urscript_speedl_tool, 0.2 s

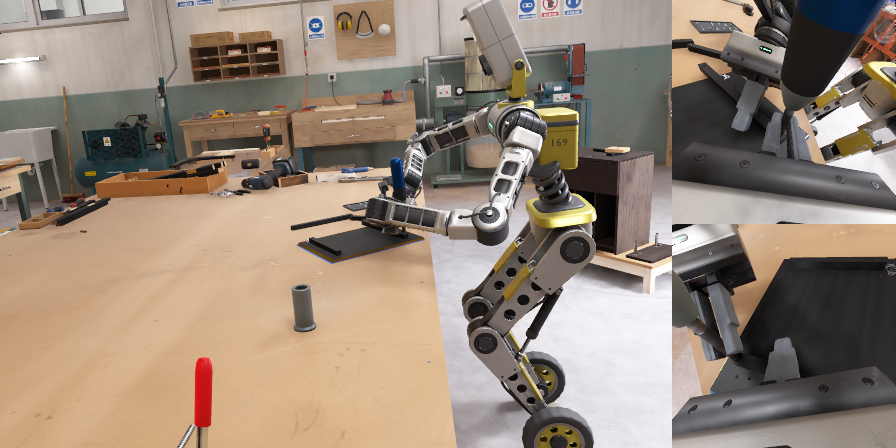R 111 498 1716, -46 58 -67, -83 0 56, 0. L 158 464 1680, 38 42 83, 91 -2 -41, 10. Base. Camera 521, -2 26 97, 100 8 0

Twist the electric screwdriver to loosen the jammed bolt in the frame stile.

speedl(in_tool([0.000, 0.000, 0.000, 0.00, 0.00, 0.00]), a=5) # right
rq_move(255) # right
speedl(in_tool([0.003, 0.001, 0.001, 1.05, 0.03, -0.49]), a=5) # left
rq_move(254) # left
set_base([0.000, 0.000, 0.00])
